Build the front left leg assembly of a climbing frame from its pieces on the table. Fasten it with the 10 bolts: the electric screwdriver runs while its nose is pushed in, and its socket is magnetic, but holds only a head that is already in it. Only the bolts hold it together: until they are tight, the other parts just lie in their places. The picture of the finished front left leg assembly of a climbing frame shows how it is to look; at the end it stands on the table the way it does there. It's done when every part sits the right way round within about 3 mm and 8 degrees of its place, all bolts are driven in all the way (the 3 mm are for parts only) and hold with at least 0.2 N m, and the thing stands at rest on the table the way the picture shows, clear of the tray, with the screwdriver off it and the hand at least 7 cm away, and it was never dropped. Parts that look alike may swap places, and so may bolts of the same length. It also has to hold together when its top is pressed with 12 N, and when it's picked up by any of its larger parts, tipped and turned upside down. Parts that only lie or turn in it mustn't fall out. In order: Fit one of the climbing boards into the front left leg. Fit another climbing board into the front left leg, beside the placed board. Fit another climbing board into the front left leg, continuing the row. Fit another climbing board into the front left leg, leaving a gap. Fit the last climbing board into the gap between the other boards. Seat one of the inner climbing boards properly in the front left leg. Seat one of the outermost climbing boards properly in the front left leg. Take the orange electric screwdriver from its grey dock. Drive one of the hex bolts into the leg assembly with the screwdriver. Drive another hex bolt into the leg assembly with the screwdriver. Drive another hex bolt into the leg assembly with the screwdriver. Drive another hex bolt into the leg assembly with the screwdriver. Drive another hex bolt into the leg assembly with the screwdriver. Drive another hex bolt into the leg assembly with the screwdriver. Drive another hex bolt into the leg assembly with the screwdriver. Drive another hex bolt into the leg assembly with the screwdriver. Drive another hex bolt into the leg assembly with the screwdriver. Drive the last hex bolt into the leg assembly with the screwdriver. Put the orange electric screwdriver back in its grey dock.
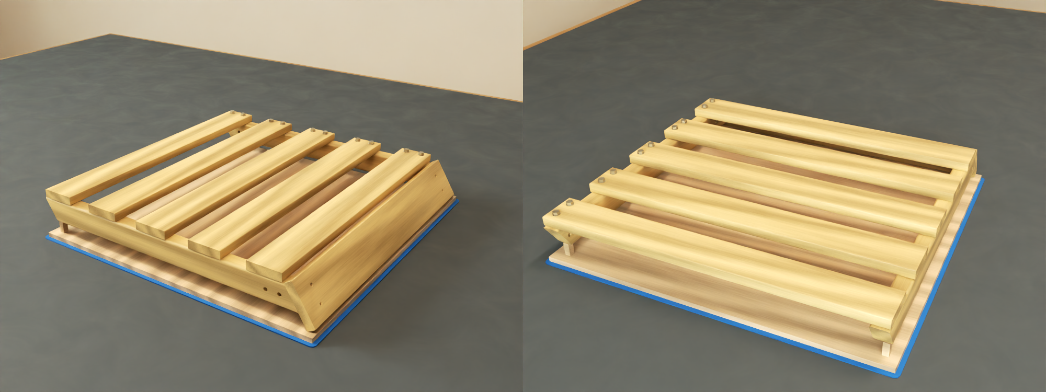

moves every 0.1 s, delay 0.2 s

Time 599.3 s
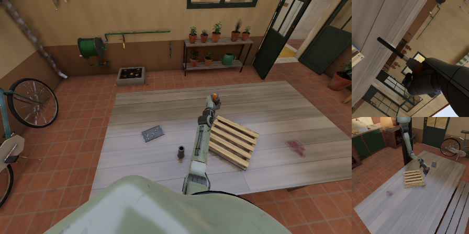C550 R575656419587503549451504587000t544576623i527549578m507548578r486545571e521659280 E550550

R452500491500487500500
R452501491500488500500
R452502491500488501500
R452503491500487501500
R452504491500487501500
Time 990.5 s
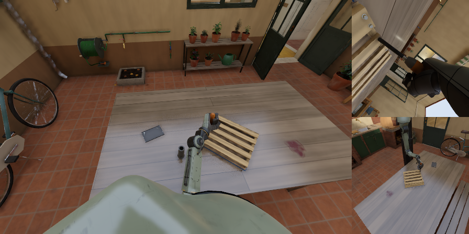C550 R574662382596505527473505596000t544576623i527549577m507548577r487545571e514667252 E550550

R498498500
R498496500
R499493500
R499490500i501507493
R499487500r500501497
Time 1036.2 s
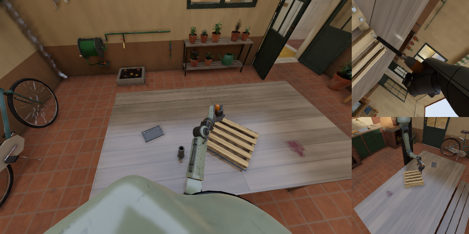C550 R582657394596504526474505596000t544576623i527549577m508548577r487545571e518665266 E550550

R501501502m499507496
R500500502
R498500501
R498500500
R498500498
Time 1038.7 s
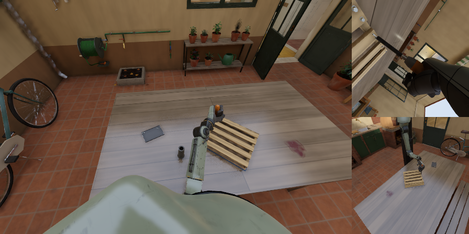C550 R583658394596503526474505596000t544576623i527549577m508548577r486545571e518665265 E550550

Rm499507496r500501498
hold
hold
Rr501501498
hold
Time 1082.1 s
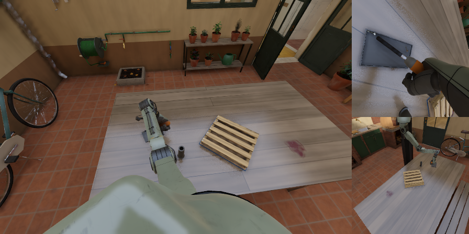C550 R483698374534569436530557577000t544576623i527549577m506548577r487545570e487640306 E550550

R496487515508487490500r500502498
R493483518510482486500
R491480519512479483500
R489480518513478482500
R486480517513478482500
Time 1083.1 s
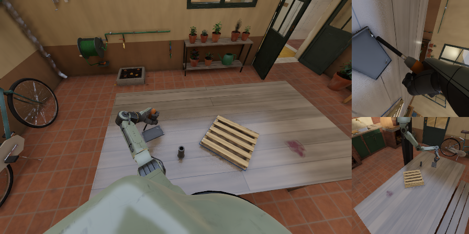C550 R473678394590544505487515598000t544576623i527549577m507548577r487545571e476647290 E550550

R475485503513478483500m500507495
R479489501511481484500
R482494499509484487500
R488498499506489492500
R494501499503493495500
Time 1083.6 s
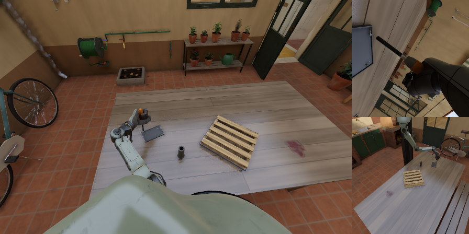C550 R460669397589511545455504589000t544576623i527549577m507548577r487545571e479655278 E550550

R498502500m499507496
hold
R501500500
R501500499
hold
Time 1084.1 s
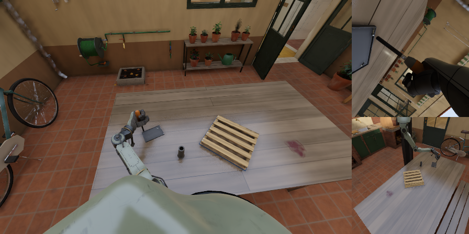C550 R458669397586505550450504586000t544576623i527549577m507548577r487545571e480656276 E550550

hold
Rr499501497
hold
hold
hold
hold
Rm500507495r500501498
Ri500507493
hold
hold
hold
hold
Ri501507493r501502498
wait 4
Rm501508496
hold
Rr499501498
hold
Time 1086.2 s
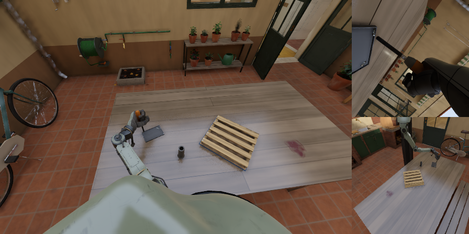C550 R458670397586505550450504586000t544576623i527549577m507548577r487545571e480656276 E550550

hold
Rm499507496
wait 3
Rm500507495
Rr500502497
hold
hold
R500500500
R500502500
R500503500
R500504500
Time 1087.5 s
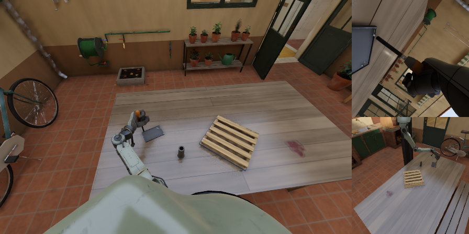C550 R458670397586505550450504586000t544576623i527549577m507548577r487545571e480656276 E550550

R500503500
R500502500
R500501500
R500502499499500501500
R501501498499501501500
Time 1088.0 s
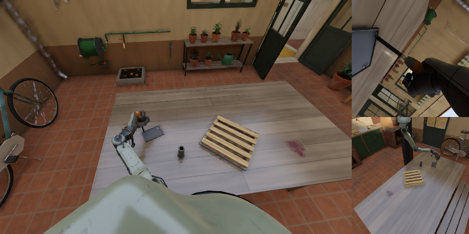C550 R458672397586505550450504586000t544576623i527549577m507548577r487545571e480656276 E550550

R501500497500503501500
R501500497500504501500
R501500497500505501500
R501500497500505501500r501501497
R500500497499505500500m500508496
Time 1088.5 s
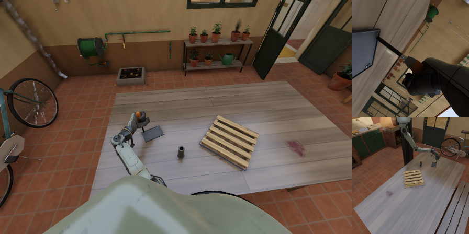C550 R458673396589505546454504588000t544576623i527549577m507548577r487545571e479655277 E550550

R500500497499506500500
R501500497500506501500i501507493
R501500496500506501500
R501500496500507500500r499502498
R501500496500507500500
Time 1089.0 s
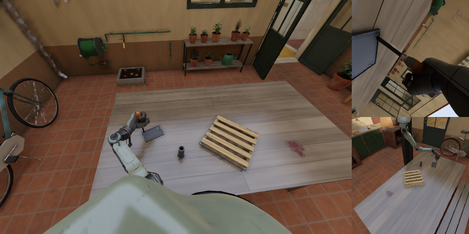C550 R459673394593506537463504593000t544576623i527549577m507548577r487545570e475652280 E550550

R502500496500507500500
R502500495499508501500
R502500495499509500500
R501500496500508500500
R501499496500508500500m500507495
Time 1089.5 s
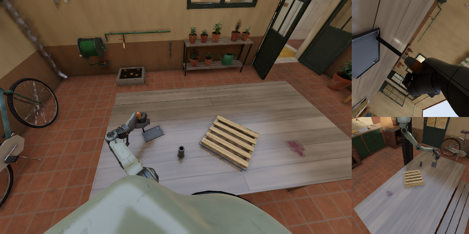C550 R460673391597506522478504597000t544576623i527549577m507549577r487545571e469646286 E550550

R499499497
R498499499500501500500
R498499500500498500500
R498499501500496500500
R498499501500496501500
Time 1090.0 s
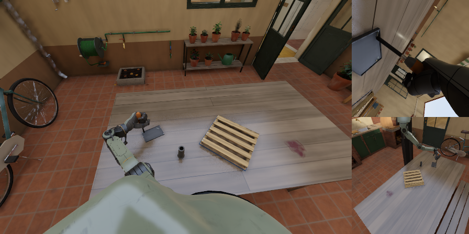C550 R460672389599506516484504599000t544576623i527549577m507548577r487545571e466643288 E550550

hold
R499498500
R500496500
R500495500
R500495500
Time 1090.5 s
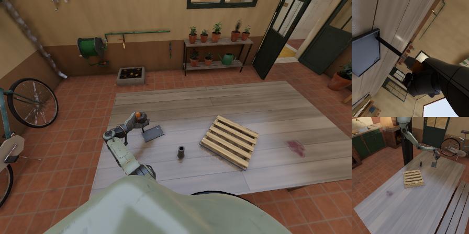C550 R459672390598506520480504598000t544576623i527549577m507548577r487545571e467645286 E550550

R500496500
hold
hold
hold
R500499500
Rr500501497
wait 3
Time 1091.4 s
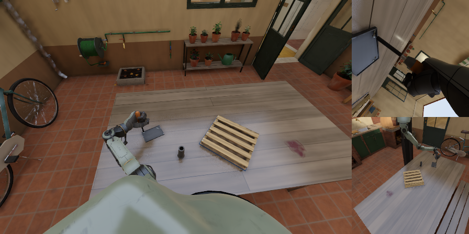C550 R459670390598506520480504598000t544576623i527549577m507548577r487545571e467645286 E550550

hold
hold
hold
Rr500502498
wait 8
Ri500508494
Rm499508496
hold
hold
Ri501507493
hold
Rm500507495
hold
hold
hold
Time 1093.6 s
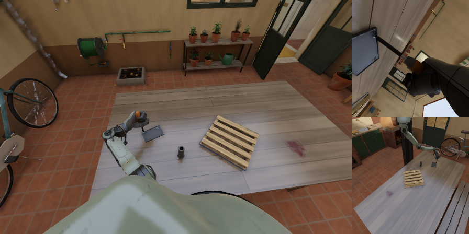C550 R459670390598506520480504598000t544576623i527549578m507549577r487545571e467645286 E550550

Rm501507495
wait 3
Rr500501497
hold
hold
Rm499507496
hold
R502500500500500502500i501507493
R505502500500500504500
R512504499499501509500
R520507500498502516500
R527512500498503522500
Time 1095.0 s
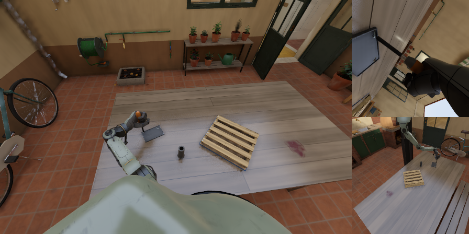C550 R460671390598508520480504598000t544576623i527549577m507548577r487545571e468646286 E550550

R532517500498504527500
R534522500497505530500
R531527499497505530500r500502498
R526531498497505530500
R522533497497504530500
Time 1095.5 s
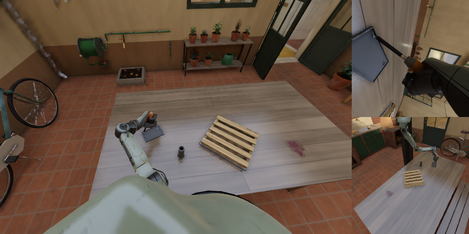C550 R477683390584553511486501599000t544576623i527549577m507548577r487545571e485655281 E550550

R517531496497504527500m500507495
R512527496498503522500
R507521497499502516500
R504514498499502509500
R502509499500501504500
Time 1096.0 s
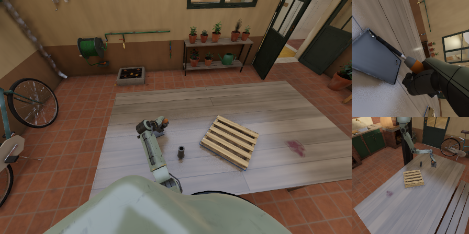C550 R485702388550586502493502600000t544576623i527549577m507548577r487545571e496660276 E550550

R500504500500500502500
hold
R501499499r499501497
hold
hold
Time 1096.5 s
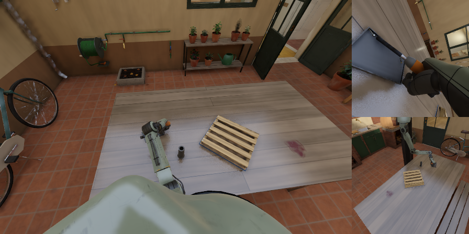C550 R485706387545589500494503600000t544576623i527549577m507548577r487545571e497660276 E550550

hold
Rr500502498
hold
hold
hold
Rm501508496
hold
hold
hold
Rm500507495
Rr500502497
Rm499507495
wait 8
Ri500507492
hold
hold
hold
hold
Ri501507493
hold
Rr501501498
hold
hold
hold
Rm501508496
Rr499502497
hold
hold
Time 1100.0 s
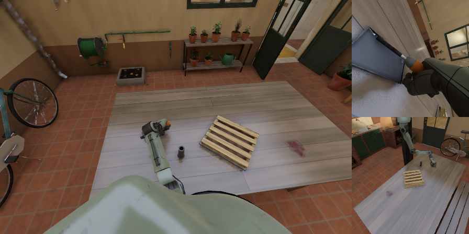C550 R486706387545589501494503600000t544576623i527549577m507548577r487545571e497660276 E550550

hold
hold
Rm499507495
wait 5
R499499500
R498499500
R497499500
R496500500
R496501500
R497501500
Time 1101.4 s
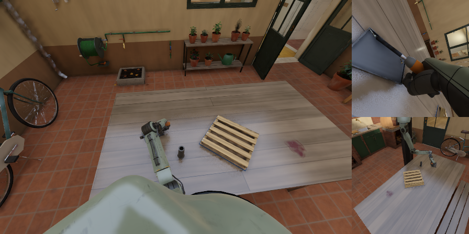C550 R485707387545589501494503600000t544576623i527549577m507548577r487545571e497660276 E550550

R498502500
R499502500
R499501500i501508494
R499500500
R498500500
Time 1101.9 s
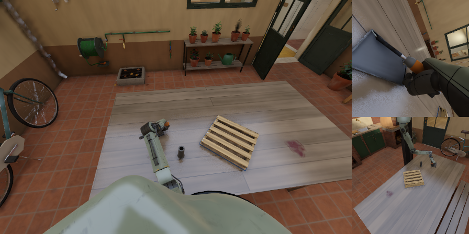C550 R483708387545589501494502600000t544576623i527549577m507548577r487545571e496660276 E550550

Rm501508496
R498499499
hold
R498498500
R498497500r500501497
